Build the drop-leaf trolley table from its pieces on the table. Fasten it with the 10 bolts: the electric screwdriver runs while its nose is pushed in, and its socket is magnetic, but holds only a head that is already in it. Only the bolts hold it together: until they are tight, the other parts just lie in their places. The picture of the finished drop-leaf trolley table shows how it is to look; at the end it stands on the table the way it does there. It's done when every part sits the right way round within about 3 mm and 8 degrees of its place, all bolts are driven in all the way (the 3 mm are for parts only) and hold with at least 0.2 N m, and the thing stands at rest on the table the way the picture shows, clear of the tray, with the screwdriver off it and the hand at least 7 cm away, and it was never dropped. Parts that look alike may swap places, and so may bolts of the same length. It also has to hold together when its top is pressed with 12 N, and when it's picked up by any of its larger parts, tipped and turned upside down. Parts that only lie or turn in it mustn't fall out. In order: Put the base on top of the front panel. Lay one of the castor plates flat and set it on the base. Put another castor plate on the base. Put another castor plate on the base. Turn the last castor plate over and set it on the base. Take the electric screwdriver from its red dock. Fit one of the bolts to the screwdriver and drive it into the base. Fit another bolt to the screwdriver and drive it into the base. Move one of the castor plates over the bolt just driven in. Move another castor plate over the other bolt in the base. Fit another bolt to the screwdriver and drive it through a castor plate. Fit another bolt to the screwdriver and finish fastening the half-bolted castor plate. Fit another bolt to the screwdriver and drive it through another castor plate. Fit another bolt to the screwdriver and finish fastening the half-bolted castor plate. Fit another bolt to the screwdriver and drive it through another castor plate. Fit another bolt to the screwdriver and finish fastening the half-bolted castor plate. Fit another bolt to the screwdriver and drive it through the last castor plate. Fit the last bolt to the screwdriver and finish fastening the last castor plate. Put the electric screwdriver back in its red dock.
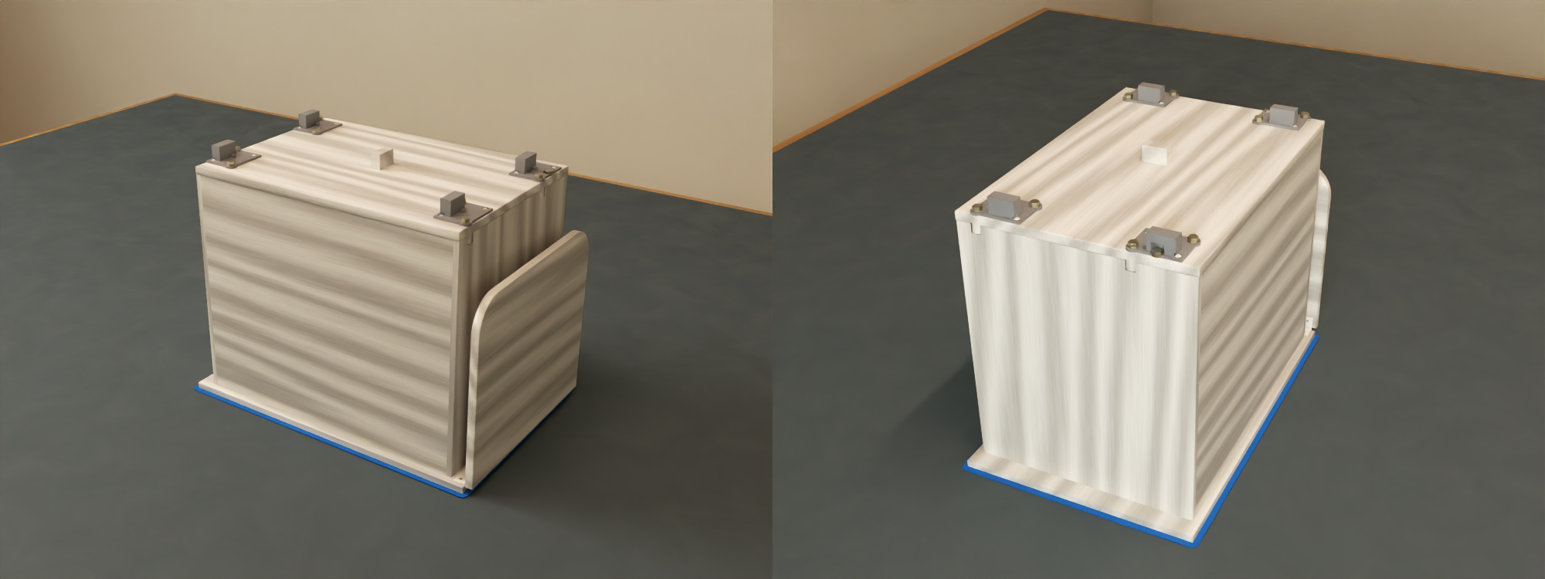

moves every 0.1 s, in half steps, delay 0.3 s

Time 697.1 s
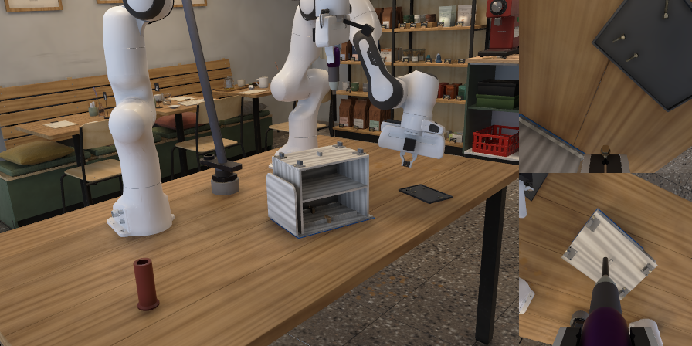C516 R544524595502600499458500409037e423476596 L605611628476597490592519467002e554483694

R496508502500502500500 L436454471523432555500
L438452471526436557500
R500498500500500500500 L438450471530440559500
L437448470533444562500
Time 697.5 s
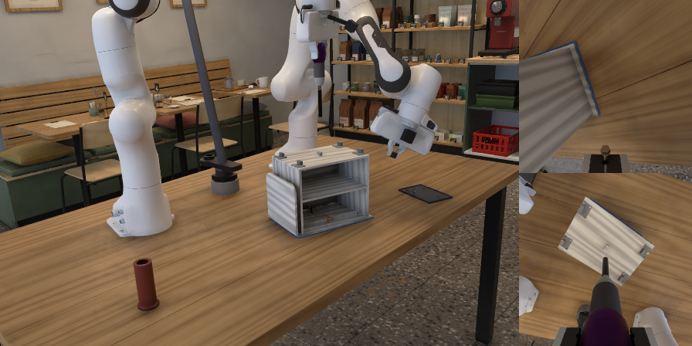C516 R537522596500600499451500413037e416475596 L592601622452585478583552520002e552481698

L438450471537450564500
L440450472541454564500
L439450473545458566500
L438448475546462567500
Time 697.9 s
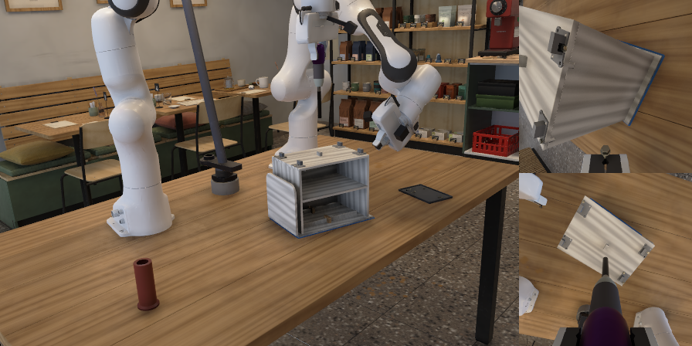C516 R536522596501600499450500413037e416475596 L578590615432567469537568564002e550480700

L436448474548468568500
L432450467547474565500
L418460458542482559500
L408472455533488547500
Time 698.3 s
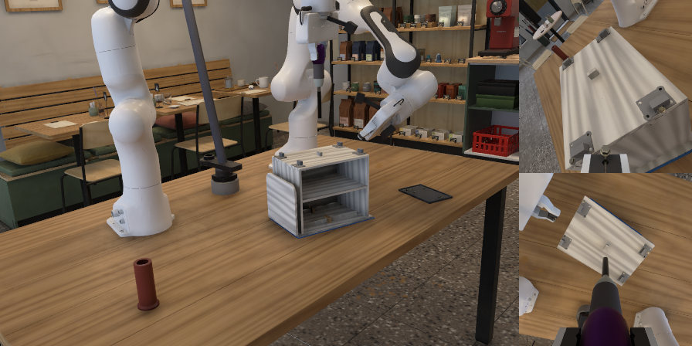C516 R536522596501600499450500413037e416475596 L566580610418543462484546587002e550480700

L405488456519492527500
L417500463509496512500
L441508474
L465508484
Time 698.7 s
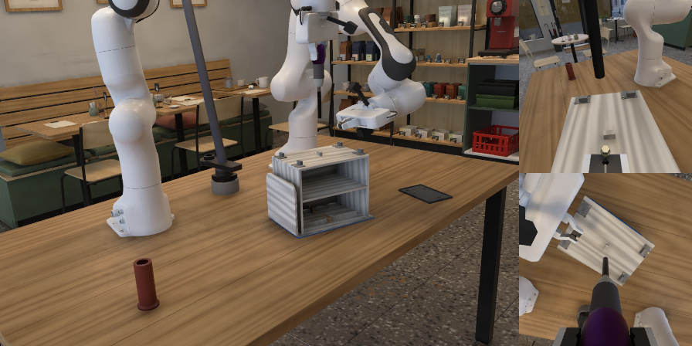C516 R536522596501600499450500413037e416475596 L549571602411520459460506591002e548480698

L486506492
hold
hold
L500500500
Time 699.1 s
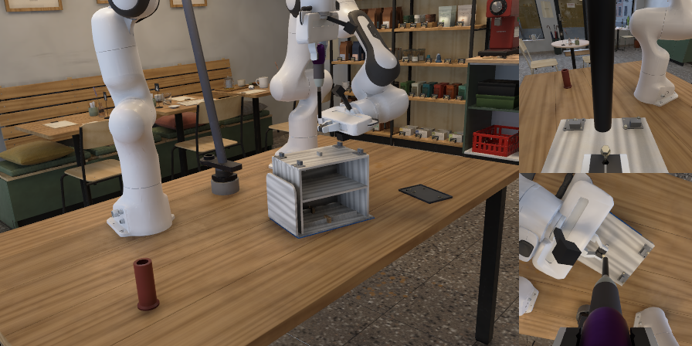C516 R536522596501600499450500413037e416475596 L536572596410516459458500591002e545480696

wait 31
R500506500
R498516499
R497522501
R496518502
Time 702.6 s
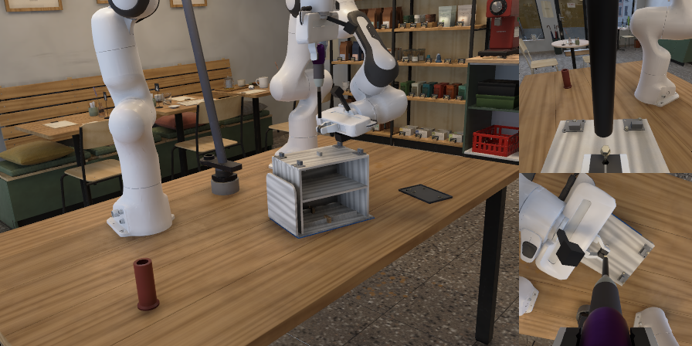C516 R537522596501600499450500413037e416475596 L535572596410516459458500591002e545480696

R499512502 L500498500
R502506501
R502504501
R500502500
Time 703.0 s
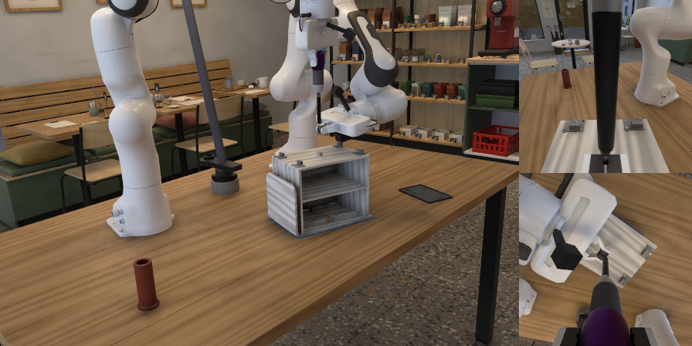C516 R536527596501600499450500413037e415475596 L535572596410516459458500591002e545480696

R498502499
R498502499
hold
hold
